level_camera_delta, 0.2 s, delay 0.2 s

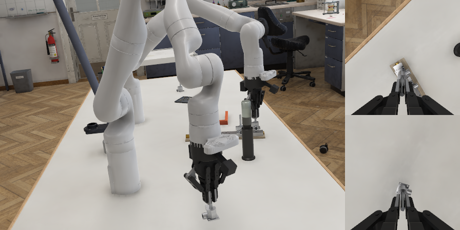R 42 509 901, 0 100 0, -84 0 -54, 10. L 272 519 1516, 0 100 0, -61 0 -79, 8. Camera 623, -3 31 95, 100 10 0

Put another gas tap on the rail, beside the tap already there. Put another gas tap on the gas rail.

R500500500500500500490 L500502501500500500492
